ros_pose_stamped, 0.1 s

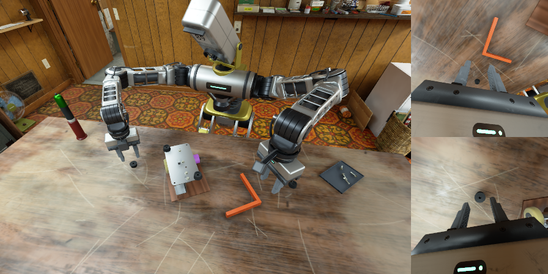R 499 -246 60, 0 0 -100, -64 76 0, 46. L 520 280 171, 0 0 -100, -71 -71 0, 39. Base. Camera 871 215 635, -69 -25 -68, -34 94 -1
right_pose: {position: {x: 0.4991, y: -0.2465, z: 0.0604}, orientation: {x: 0.343, y: -0.939, z: 0.002, w: 0.002}}
right_gripper: {position: 0.0463}
left_pose: {position: {x: 0.5200, y: 0.2804, z: 0.1714}, orientation: {x: -0.923, y: 0.384, z: -0.002, w: 0.002}}
left_gripper: {position: 0.0394}
base: {forward: 0.0000, left: 0.0000, turn_left: 0.000}

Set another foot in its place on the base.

right_pose: {position: {x: 0.4993, y: -0.2456, z: 0.0468}, orientation: {x: 0.343, y: -0.939, z: 0.002, w: 0.002}}
base: {forward: -0.0002, left: 0.0000, turn_left: 0.000}
